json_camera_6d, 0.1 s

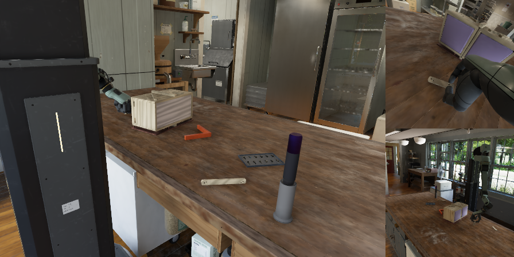R -379 -84 1475, 7 85 52, 94 12 -33, 3, tips 23 39 128, 24 69 131, 8 53 80, -13 50 71. Base. Camera 425, 2 -95 -32
{"arm": {"position": [-0.379, -0.084, 1.475], "rotation": [0.345, -0.513, 0.786, 0.936, 0.124, -0.330], "gripper": 0.003, "thumb": [0.023, 0.039, 0.128], "index": [0.024, 0.069, 0.131], "middle": [0.008, 0.053, 0.080], "ring": [-0.013, 0.050, 0.071]}, "base": [0.000, 0.000, 0.000]}

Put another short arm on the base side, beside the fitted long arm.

{"arm": {"position": [-0.381, -0.092, 1.475], "rotation": [0.244, -0.480, 0.843, 0.969, 0.091, -0.229], "gripper": 0.000, "thumb": [0.022, 0.042, 0.127], "index": [0.024, 0.066, 0.129], "middle": [0.008, 0.053, 0.080], "ring": [-0.013, 0.050, 0.071]}, "base": [0.000, 0.000, 0.000]}
